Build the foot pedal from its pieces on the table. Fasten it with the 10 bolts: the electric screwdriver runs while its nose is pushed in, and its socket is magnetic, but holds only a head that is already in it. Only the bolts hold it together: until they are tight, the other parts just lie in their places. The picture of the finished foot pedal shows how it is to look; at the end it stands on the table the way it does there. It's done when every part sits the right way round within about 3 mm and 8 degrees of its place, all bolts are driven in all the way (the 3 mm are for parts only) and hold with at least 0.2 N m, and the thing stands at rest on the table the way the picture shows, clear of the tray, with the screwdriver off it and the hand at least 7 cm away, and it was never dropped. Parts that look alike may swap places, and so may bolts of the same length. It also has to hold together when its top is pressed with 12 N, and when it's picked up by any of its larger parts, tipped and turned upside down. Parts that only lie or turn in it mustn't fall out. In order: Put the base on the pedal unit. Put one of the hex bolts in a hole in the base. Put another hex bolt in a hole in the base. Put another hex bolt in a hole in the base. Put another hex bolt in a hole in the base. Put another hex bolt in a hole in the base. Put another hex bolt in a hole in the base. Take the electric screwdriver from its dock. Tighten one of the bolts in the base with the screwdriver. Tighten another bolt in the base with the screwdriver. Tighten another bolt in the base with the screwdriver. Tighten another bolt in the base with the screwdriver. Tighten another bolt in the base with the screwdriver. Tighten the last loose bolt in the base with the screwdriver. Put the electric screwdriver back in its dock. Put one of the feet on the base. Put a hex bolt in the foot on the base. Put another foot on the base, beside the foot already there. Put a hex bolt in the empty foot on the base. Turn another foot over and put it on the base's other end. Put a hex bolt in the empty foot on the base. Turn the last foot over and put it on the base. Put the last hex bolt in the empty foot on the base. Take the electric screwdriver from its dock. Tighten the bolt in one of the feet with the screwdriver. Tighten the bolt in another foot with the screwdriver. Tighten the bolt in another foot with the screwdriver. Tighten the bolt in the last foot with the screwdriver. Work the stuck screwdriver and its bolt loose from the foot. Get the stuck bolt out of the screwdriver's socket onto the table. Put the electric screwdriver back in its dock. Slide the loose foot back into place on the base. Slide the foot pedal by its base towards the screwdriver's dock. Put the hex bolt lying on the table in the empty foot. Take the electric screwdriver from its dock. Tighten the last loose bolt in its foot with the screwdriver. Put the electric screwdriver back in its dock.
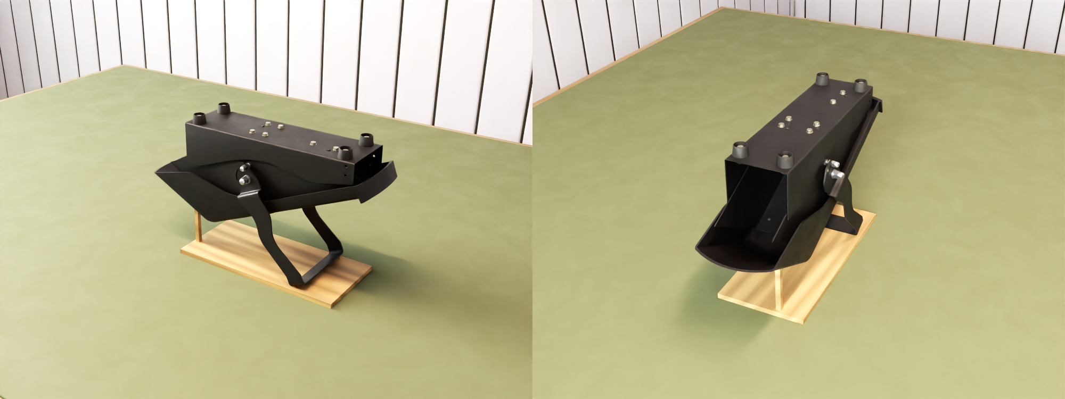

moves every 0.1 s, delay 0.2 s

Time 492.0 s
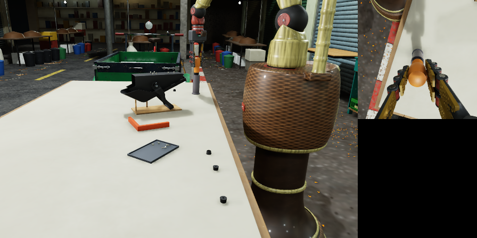C518 R529555673499600501407499463036e575410617

hold
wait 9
R502494499
R502488498
R502476498
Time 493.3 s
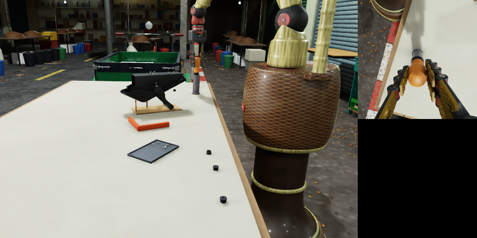C518 R529555673499600501407499463036e575410617

R501465498
R500456499
R499451500
R499458499
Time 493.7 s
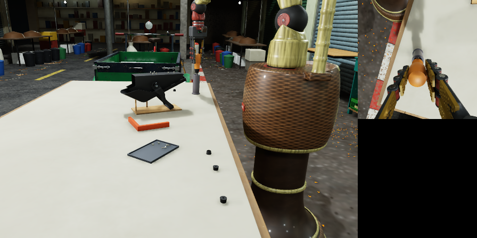C518 R529548672499600501407500463036e578407614

R499469498
R496478492500500500500
R489475485
R481472473
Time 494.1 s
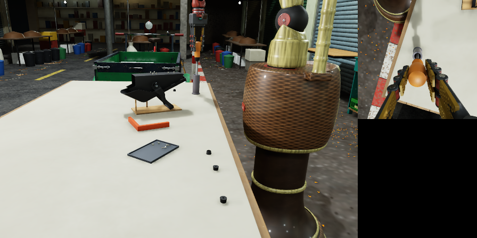C518 R529532672499600501407500463036e583401608

R474471459
R470473454
R467475452500500501500
R465477452
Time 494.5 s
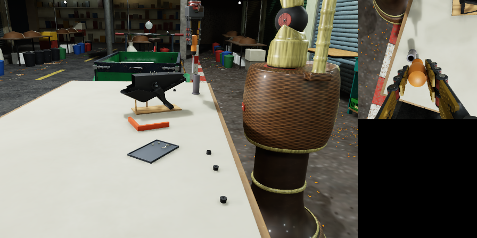C518 R522523663499600502407500463036e584397600

R465478451
R465479450
R465479450
R465481450
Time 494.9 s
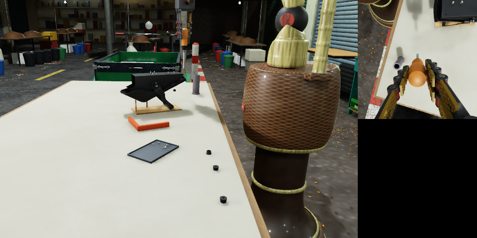C518 R508515644499600503407500463036e583395592

R466484449
R466488448
R465492448
R466495452
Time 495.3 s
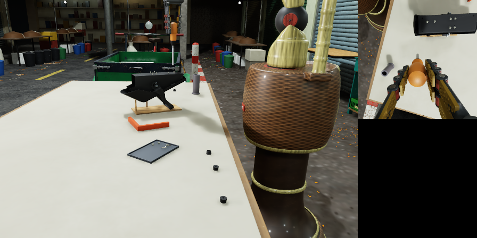C518 R494508624499600503407500463036e580394585

R470497457500500501500
R479500469
R487502480
R495503491
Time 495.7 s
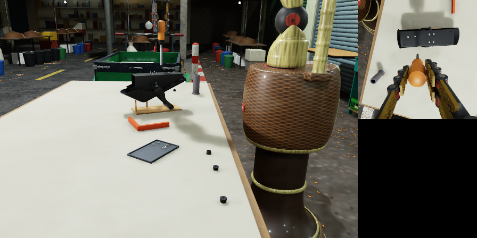C518 R480506605499600503407500463036e573396581

hold
hold
hold
hold
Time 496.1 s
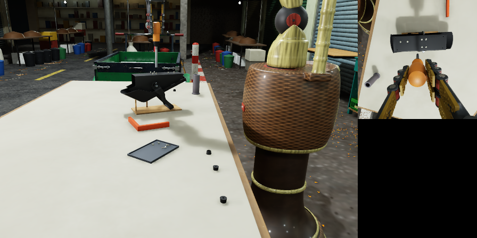C518 R476508600498600503407499463036e570397579

hold
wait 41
R501498499
R500498496
R498499491499500500500
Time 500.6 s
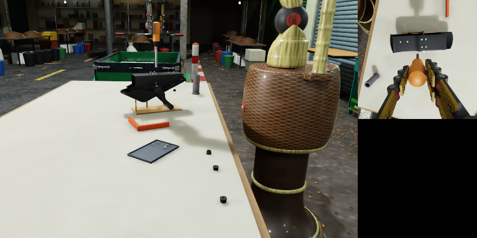C518 R476508600498600503407499463036e570397579

R497500486
R497501484499500500500
R497502486
R498502489499500500500
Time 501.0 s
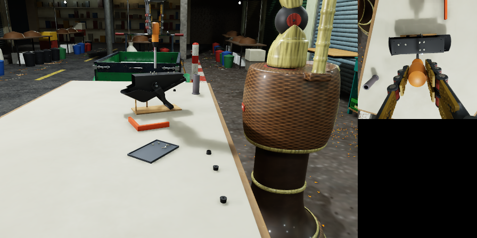C518 R475509596498600502407499463036e569398578

hold
hold
hold
hold
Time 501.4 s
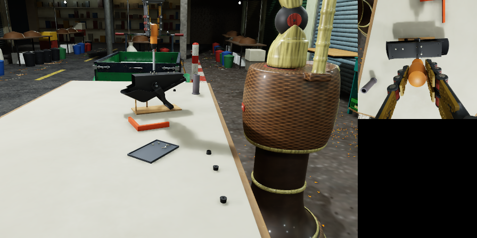C518 R474510592498600502407499463036e568398577

hold
R501498500
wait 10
R502500501
R502502501
R503505501
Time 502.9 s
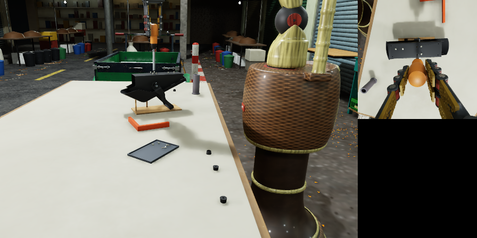C518 R474510592498600502407499463036e568398577

R502505500
R502505500
R501508500
R501508501
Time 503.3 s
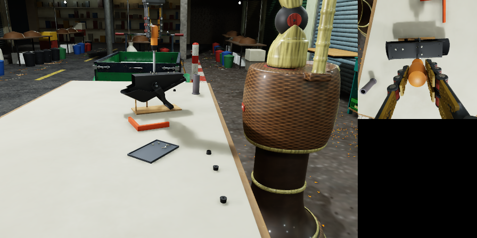C518 R474512592498600501407499463036e568399577

hold
hold
hold
R502504500
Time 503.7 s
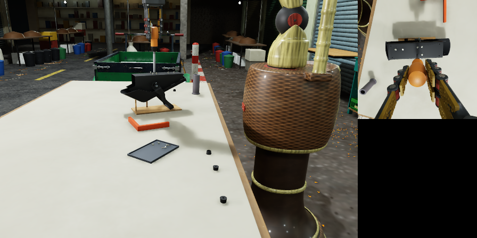C518 R474513592499600502407499463036e566399577

R502505500
hold
hold
R501505500
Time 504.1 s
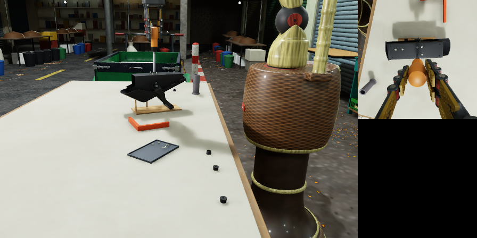C518 R474513592499600502407499463036e566399577

R501506500
hold
R502505501
hold
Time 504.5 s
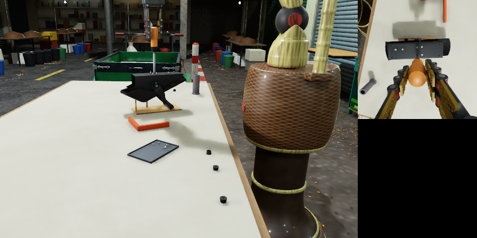C518 R474513592499600502407500463036e566399577

hold
R502505500
hold
R502505500
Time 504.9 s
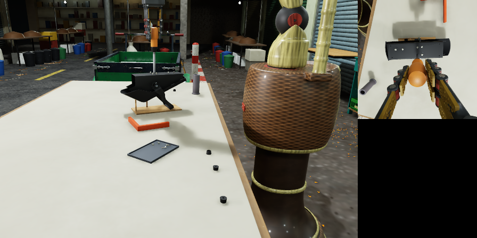C518 R474513592499600501407499463036e566399578

hold
hold
hold
hold
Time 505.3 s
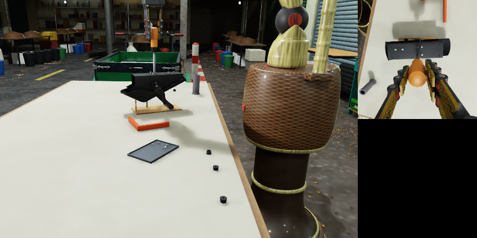C518 R474514592499600502407499463036e566399577

hold
R502505500
hold
hold
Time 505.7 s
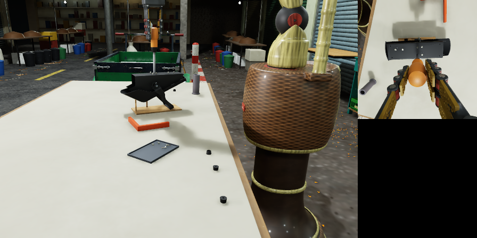C518 R474514592499600502407499463036e566399578

R502505500
R502506500
hold
hold
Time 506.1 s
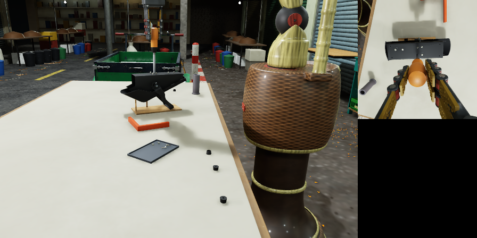C518 R474514592499600502407499463036e566399577

hold
hold
hold
hold
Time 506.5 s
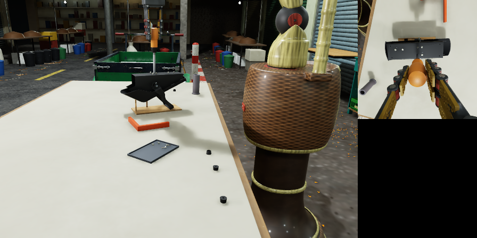C518 R474514592499600502407499463036e566400577

hold
hold
hold
hold
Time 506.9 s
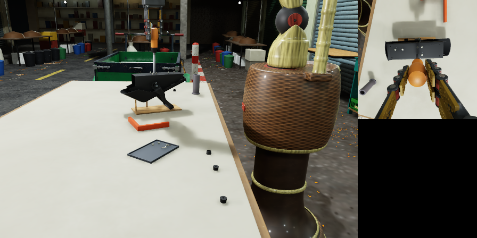C518 R474514592499600502407499463036e566400577

hold
R502505501
hold
hold
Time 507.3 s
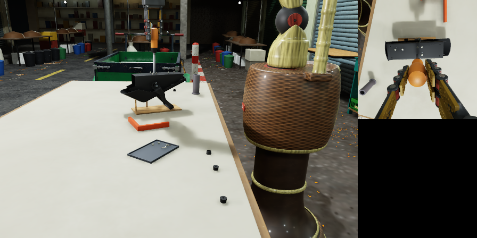C518 R474514592499600502407499463036e566400577

R502506500
hold
hold
hold
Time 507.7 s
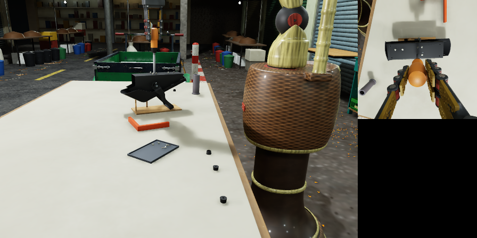C518 R474514592499600501407499463036e566400578

hold
hold
hold
hold
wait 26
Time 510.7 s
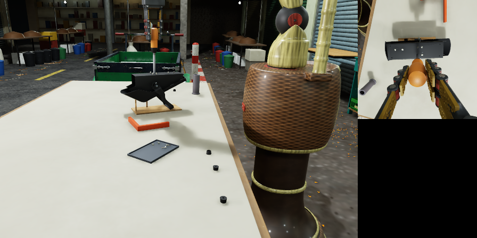C518 R474514592499600502407499463036e566400578

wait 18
R502502500
R502496500
R502492500
R502492500
R501491500
R498490499500500500500
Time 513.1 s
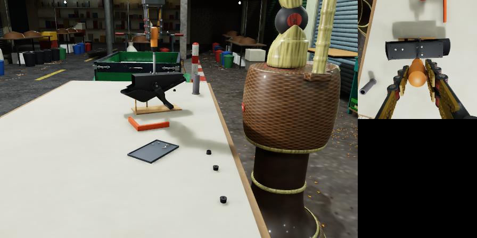C518 R474513592499600502407499463036e567399577

R496492499
R492495498
R492496497
R493497497
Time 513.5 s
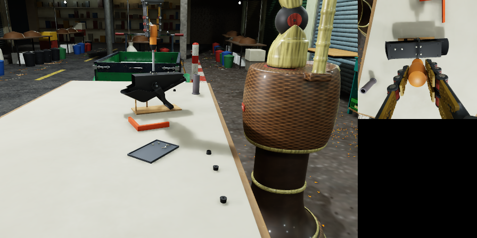C518 R473511592499600502407500463036e567399577

R496498498500500500500
hold
hold
hold
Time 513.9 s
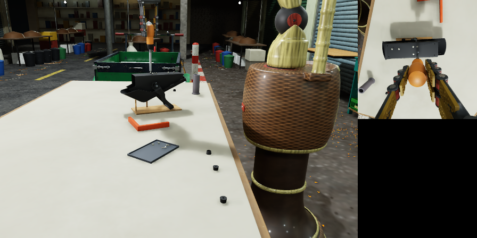C518 R470511591499600502407500463036e564400577

hold
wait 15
R502500500
R502503500
R502505500
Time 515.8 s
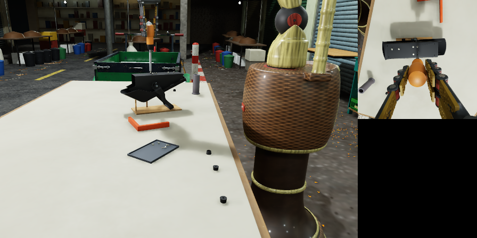C518 R470511591499600502407500463036e564400577

R501504500
R501506501
R501505501
hold
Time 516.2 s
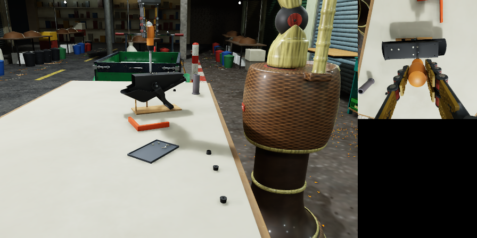C518 R470512590499600502407500463036e564400577

hold
R502503500
hold
R502504500
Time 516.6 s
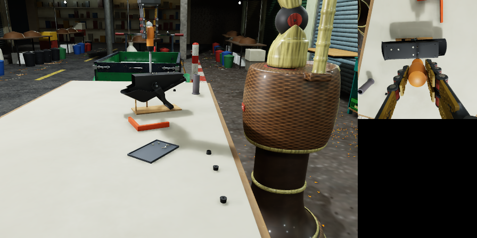C518 R470513590499600502407500463036e563401577

hold
hold
hold
R502503501
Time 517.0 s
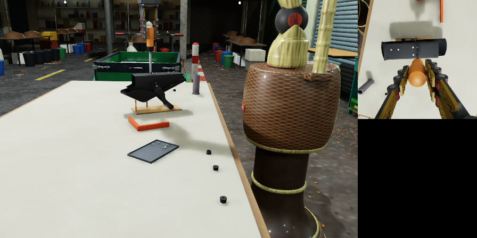C518 R470513590499600502407500463036e563401577

hold
R502504501
hold
hold
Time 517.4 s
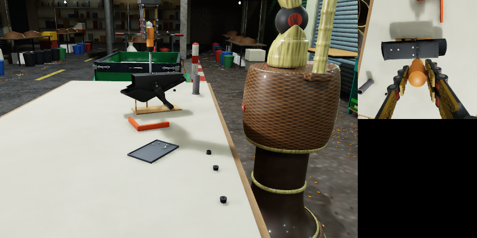C518 R470513590499600502407500463036e563401577

hold
hold
hold
hold
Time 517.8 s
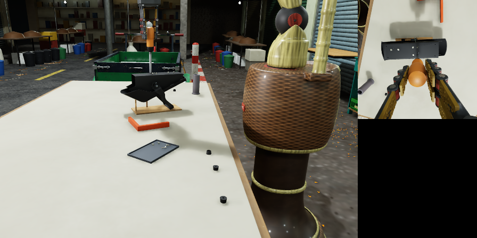C518 R470513590499600502407500463036e563401577

hold
hold
hold
hold
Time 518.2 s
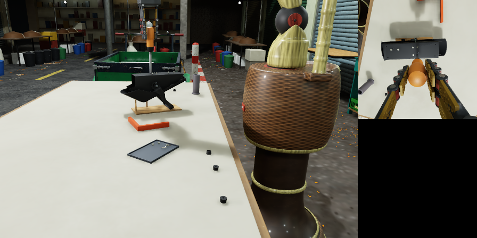C518 R470513590499600502407500463036e563401577

hold
R502503500
R502504500
hold
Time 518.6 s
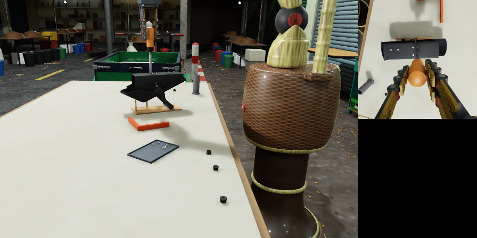C518 R470513590499600502407500463036e563401577

hold
hold
hold
R502503501
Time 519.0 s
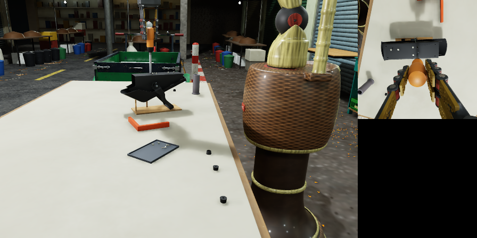C518 R470514590499600502407500463036e563401577

R502504501
hold
hold
hold
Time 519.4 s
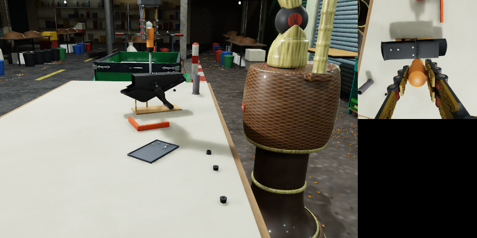C518 R470514590499600502407500463036e563401577

hold
hold
R502504500
hold
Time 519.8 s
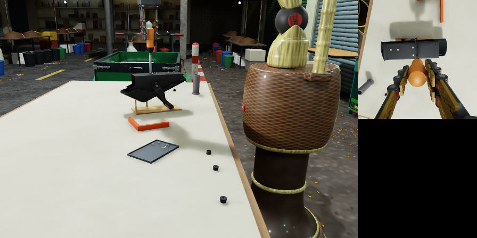C518 R470514590499600502407500463036e563401577

hold
hold
hold
hold
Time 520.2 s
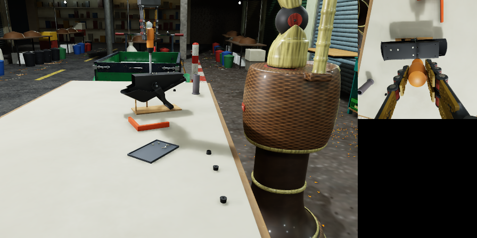C518 R470514590499600502407500463036e562401577

hold
hold
hold
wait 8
R502502501
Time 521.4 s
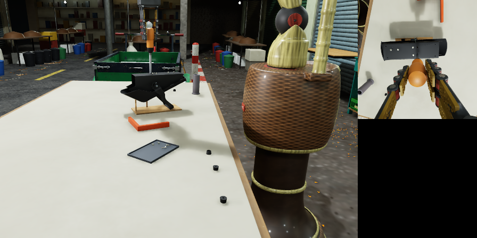C518 R470514590499600502407500463036e562401577

R502498500
R502493500
R502492500
R503491499
R504489496
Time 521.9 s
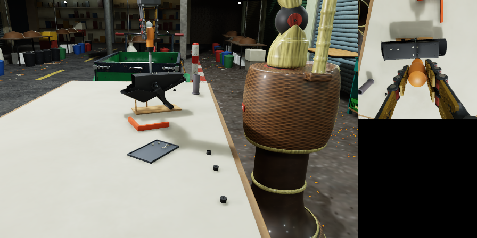C518 R470513590499600502407500463036e563401577

R505490492
R506494487
R507496484
R507498486
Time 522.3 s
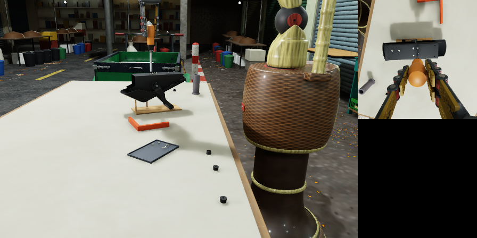C518 R471511589499600502407500463036e565400576

R505498490
hold
R502498499
hold
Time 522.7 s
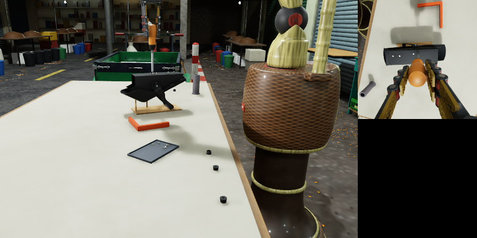C518 R473511583499600502407500463036e567399574

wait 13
R501498501
R501500502
R501503502
R501504502
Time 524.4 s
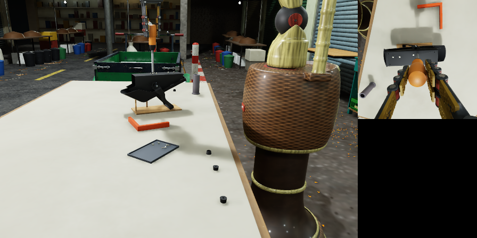C518 R473511583499600502407500463036e567399574

R501504501
R502505501
R502505500
hold
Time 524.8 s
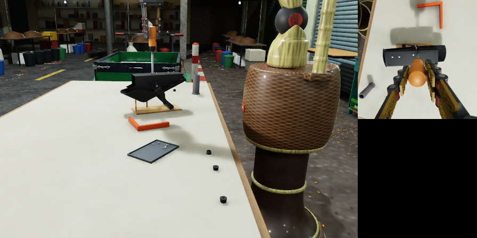C518 R473512583499600502407500463036e566399574

hold
R501503501
hold
hold
